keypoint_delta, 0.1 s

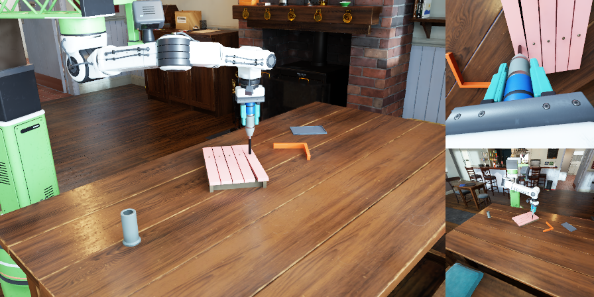R 82 459 1442, 0 100 0, -99 0 -11, 35. Base. Camera 625, -1 36 93, 100 3 0

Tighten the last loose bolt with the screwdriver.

R499501499466501496536501504 B500500500
